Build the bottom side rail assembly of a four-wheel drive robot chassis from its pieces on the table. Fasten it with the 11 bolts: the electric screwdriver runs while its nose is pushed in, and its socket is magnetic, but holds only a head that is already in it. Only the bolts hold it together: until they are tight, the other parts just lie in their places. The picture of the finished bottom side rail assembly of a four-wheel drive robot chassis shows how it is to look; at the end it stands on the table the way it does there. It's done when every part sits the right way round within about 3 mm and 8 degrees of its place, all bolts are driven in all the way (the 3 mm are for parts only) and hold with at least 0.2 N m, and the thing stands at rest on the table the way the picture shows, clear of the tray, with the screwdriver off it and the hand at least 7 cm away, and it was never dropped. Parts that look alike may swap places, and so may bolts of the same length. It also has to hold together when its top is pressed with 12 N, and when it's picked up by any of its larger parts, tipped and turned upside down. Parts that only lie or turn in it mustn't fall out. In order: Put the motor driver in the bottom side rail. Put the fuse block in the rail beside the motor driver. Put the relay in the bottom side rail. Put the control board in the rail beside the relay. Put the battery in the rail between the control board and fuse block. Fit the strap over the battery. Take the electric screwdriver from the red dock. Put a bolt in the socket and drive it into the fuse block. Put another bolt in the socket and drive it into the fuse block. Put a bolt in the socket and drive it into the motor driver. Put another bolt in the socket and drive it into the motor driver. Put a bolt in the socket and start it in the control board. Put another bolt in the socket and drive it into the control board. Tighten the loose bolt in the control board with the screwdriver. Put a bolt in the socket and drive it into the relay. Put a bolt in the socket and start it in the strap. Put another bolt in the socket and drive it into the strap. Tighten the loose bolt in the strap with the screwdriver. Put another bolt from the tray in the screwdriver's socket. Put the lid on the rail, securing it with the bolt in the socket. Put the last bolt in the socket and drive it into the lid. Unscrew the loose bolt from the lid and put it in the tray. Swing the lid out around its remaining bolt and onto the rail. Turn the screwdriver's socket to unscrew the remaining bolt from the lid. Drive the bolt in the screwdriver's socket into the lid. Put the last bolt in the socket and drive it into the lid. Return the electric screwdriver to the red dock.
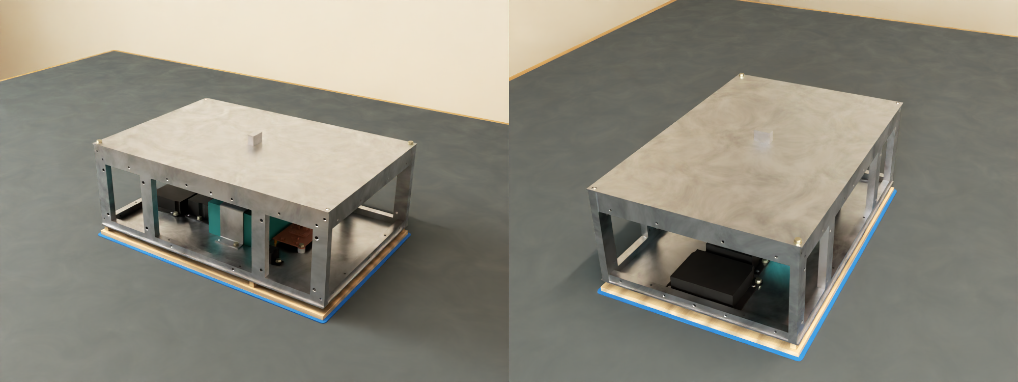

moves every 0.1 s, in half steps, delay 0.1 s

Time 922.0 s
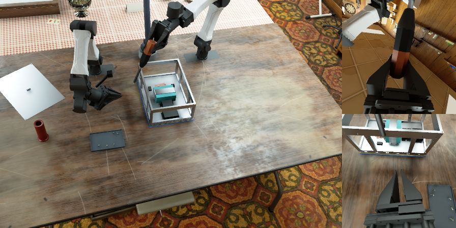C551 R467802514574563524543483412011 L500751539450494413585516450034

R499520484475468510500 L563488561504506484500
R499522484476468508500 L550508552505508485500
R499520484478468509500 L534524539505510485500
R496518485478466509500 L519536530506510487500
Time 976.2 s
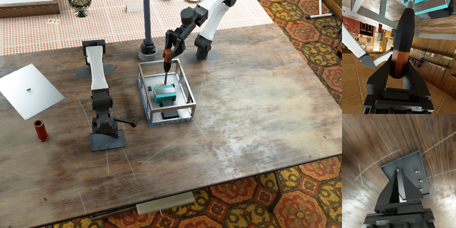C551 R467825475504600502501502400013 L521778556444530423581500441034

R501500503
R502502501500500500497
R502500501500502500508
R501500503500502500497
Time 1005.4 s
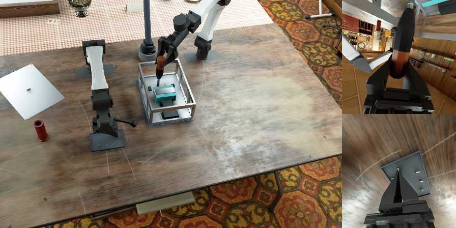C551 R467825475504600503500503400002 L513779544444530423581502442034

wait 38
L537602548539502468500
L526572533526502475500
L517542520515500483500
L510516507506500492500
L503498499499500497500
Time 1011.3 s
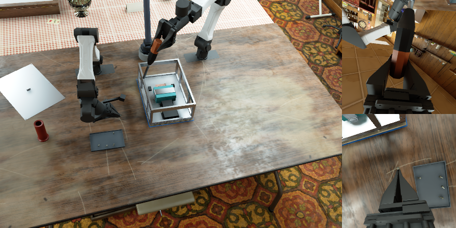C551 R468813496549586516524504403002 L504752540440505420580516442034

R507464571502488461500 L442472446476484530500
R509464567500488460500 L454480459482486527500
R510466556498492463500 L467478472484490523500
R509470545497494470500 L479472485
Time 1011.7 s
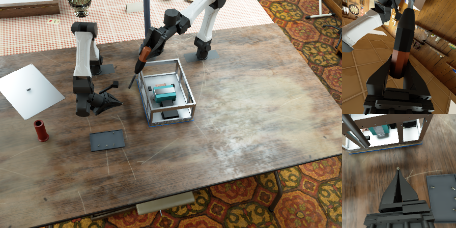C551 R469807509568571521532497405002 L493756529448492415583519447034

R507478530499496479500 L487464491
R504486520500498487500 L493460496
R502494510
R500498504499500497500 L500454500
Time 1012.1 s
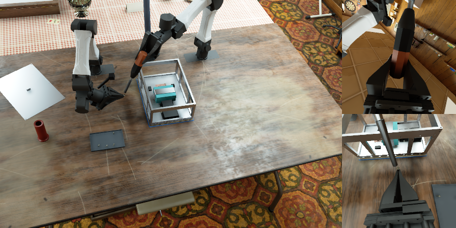C551 R470803515577560522534491406002 L490759527450491414584520449034

hold
hold
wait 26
R500496500
R499492502
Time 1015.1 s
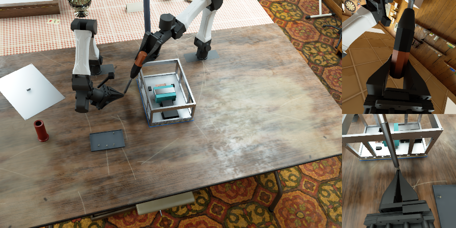C551 R470803516577559522534490406002 L490759526450491414584520449034

R499490502
hold
R500494500
R502492501
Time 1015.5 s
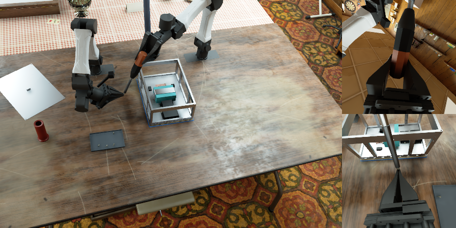C551 R470802516577559522534490406002 L490759526450491414584520449034

R504492502
hold
R501494503
hold
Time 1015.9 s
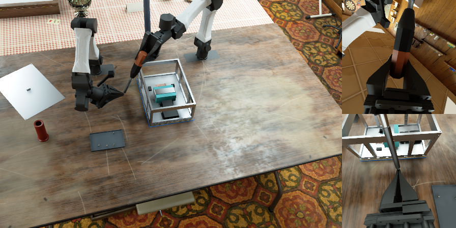C551 R470801516578560521534489406002 L490759526450490414584520449034

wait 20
L500460500489500512500
R503492504502500496500 L500464500492500512500
R507486504505502494500 L497474501494500508500
R510478503507504490500 L496490503498500504500
R513468505510504485500 L496502503502502501500
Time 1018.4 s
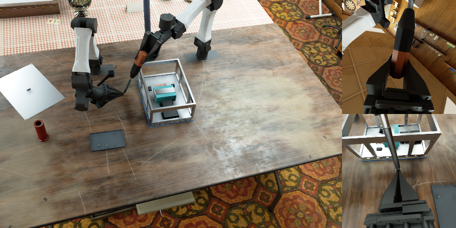C551 R470801516577560521534489406002 L490758526450490414584520449034

R517458506511506479500 L495516506506504496500
R521448508514508476500 L491522509508506497500
R522444509516508472500 L486522511509510500500
R523444507516508472500 L482518513510512503500
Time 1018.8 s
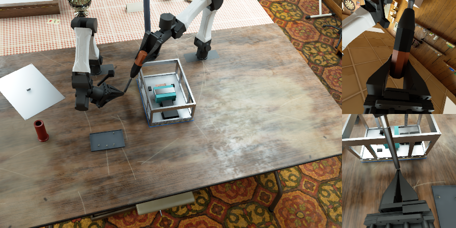C551 R470800517578559521533490406002 L490758527451490414584520450034

R523444507 L481512515509512505500
R517458506513506479500 L483500512504510506500
R511476505508504488500 L487482509497506510500
R504490504503502495500 L493472505492504512500
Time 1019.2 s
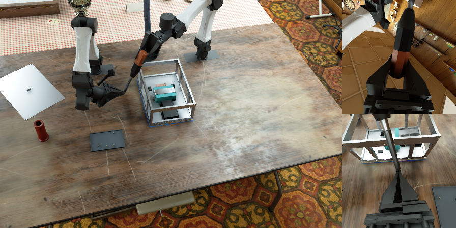C551 R471799517579558522533490406002 L490758527450490414584521449034

R498498504500500500500 L500464500489500512500
R496504500501498503500 L501458498488500514500
R496508500500498504500 L501452498487500513500
R496510500 L500450500486500515500
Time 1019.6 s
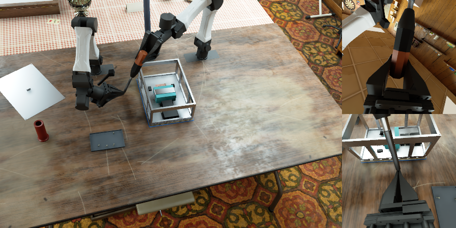C551 R471800517578559521534489406002 L490758527451489414584520449034

R496510500 L497450501
hold
L502446501
hold
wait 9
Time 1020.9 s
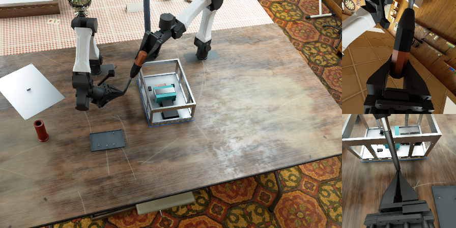C551 R471800517578559522534489407002 L489758527450490414584520449034

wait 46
R497506501499500502509
R497504501
R499502502
R499500502500498500500
R494502499 L503442504487500516500
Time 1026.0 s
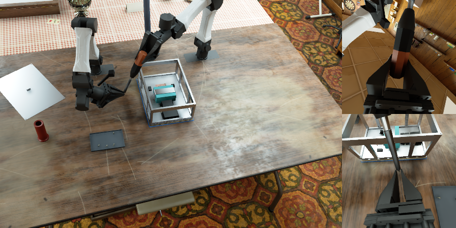C551 R471801517578559521534489407011 L489758527450490414584520449034

R490502497 L505438507488500514500
R486502493496498503500 L514430516491498513500
R481500488493494505500 L525424526495496511500
R479502485489488508500 L539420538497496505500
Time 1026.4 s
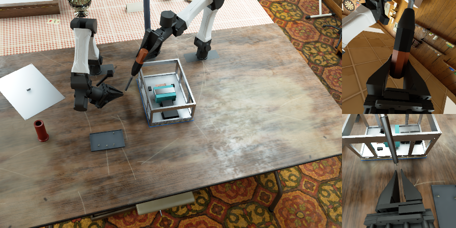C551 R469801516577560522535488407011 L491756529451492413585520451034

R479504485483482512500 L557424547499496502500
R481506484479478514500 L570438551499496497500
R484508483477474515500 L576458554497498492500
R485510481476472517500 L576482554498500486500
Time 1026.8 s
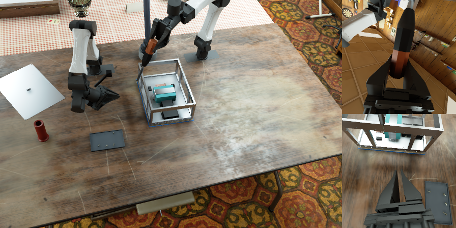C551 R465801513570568522546481413011 L502749538452501412587516453034

R488512480475470519500 L575506551500504482500
R488514478475470519500 L571526549503506481500
R488514478476470517500 L567538545505508482500
R491516478476470517500 L559542539505508487500
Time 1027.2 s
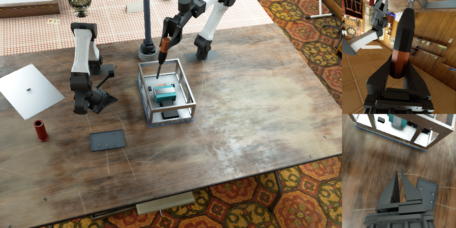C551 R463803509556580522564475428011 L518757549452516414587504452034

R494516477476470517500 L549540531501506494500
R497518474476470517504 L535530520498502499500
R497520470478468518500 L521518506
R497522467479468519500 L511502496492502507500
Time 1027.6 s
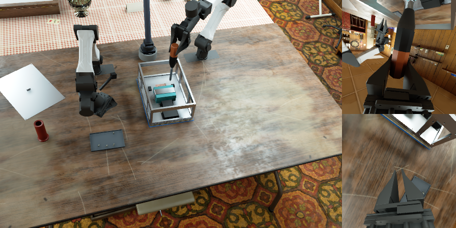C551 R462806504542589519580473446015 L528770556452529417586499449034

R497524462479468519500 L502490492489502508500
R498526459479468519500 L496478489
R497526456481468520500 L495470488
R497526453481468520503
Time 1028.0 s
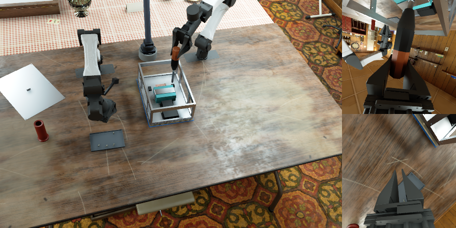C551 R462811497527595514592479467015 L530775557451531418586500449034

R498528450483466521500
R499530448483466521497
R501532445485466521500
R500530446486468520500
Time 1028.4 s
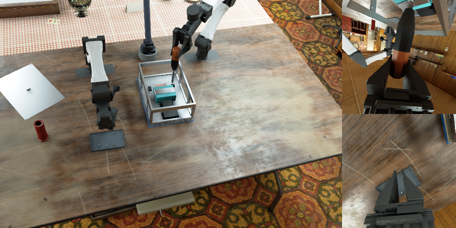C551 R462816488511599507599489489015 L530775557451530418586500449034

R500526451489470517500
R500522460491476513500
R501518471495482511500
R502512483496490507503
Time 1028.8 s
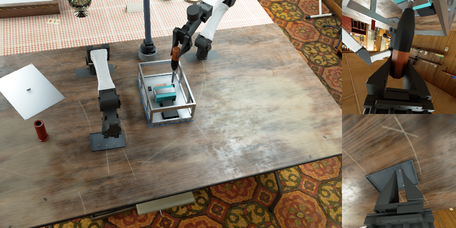C551 R462820479500600501600500507015 L530775557451530418586500449034

hold
R501502498499498502497
hold
hold
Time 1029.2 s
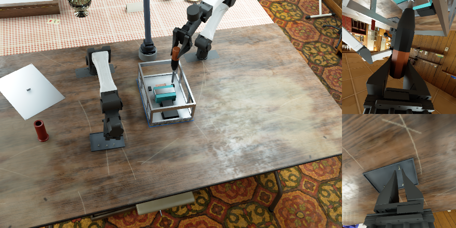C551 R463821478498600500599502510015 L530775557451530418586500449034

hold
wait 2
R500500500500500500503
hold
R500502500500500500497
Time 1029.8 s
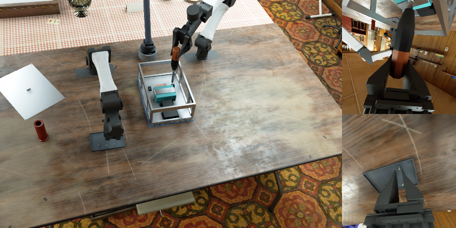C551 R463821478498600500599502510015 L530775557451531418586500449034

hold
hold
hold
hold
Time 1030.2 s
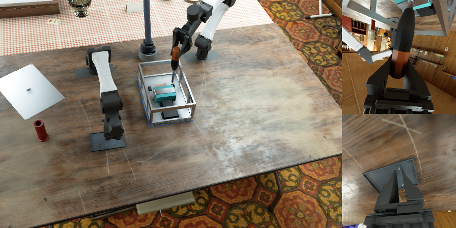C551 R463821478498600500599502510015 L530775557451531418586500449034

hold
R500500500500498500503
hold
R500500500500500500497
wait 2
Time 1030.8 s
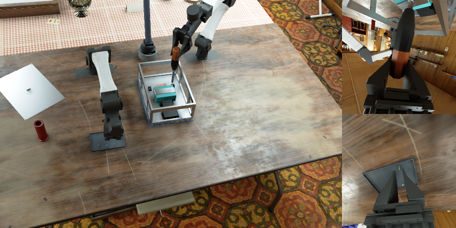C551 R463821478498600500599502510015 L530775557451531418586500449034

hold
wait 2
R500500500500500500503
hold
R500500500500500500497
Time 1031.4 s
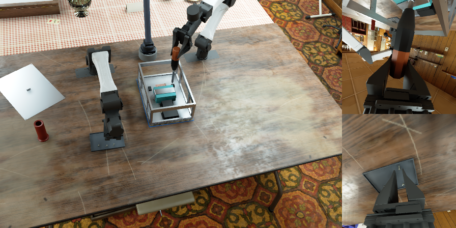C551 R463821478498600500599502510018 L530775557451531418586500449034

hold
hold
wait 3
R502500501500500500503
hold
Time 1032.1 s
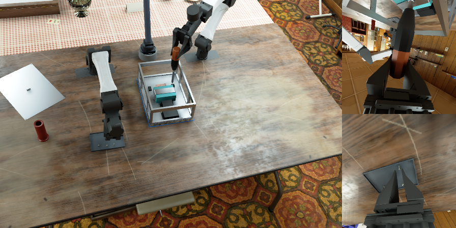C551 R463821478498600500599502510015 L530775557451531418586500449034

R500500500500500500497
hold
hold
R500500500
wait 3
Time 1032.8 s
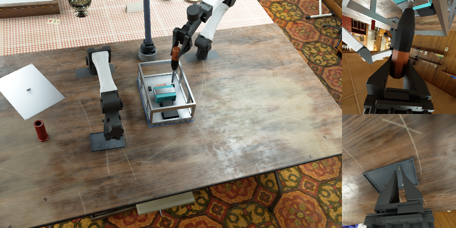C551 R463822478498600500599502510013 L530775557451531418586500449034

hold
hold
hold
hold
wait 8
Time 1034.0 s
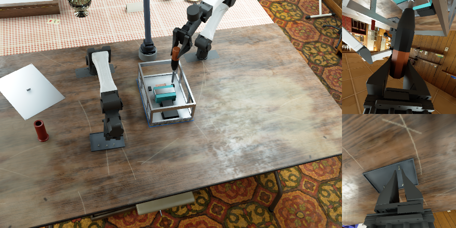C551 R463822478498600500599502510013 L530775557451531418586500449034

hold
hold
hold
hold
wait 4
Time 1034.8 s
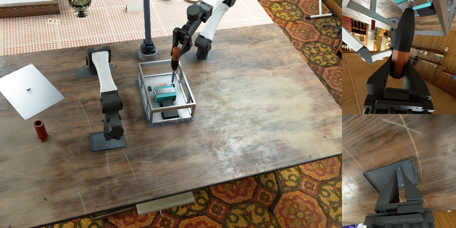C551 R463822478498600500599502510013 L530775557451531418586500449034

hold
R500506500500502500500 L493466487
R500512500 L492468485
R503518499500504500500 L494468486
R503520499 L494468486
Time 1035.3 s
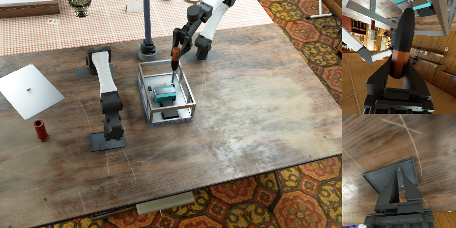C551 R463823478498600500600502510013 L530775556451530418586500449034

R501514498499504502500
hold
hold
hold
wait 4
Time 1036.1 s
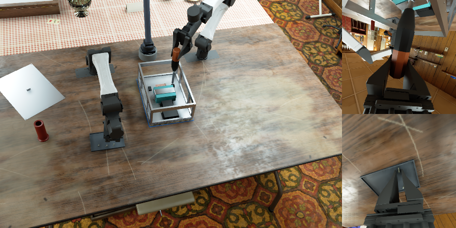C551 R463825478497600499600503507013 L531775556451530418586500449034

hold
hold
hold
hold
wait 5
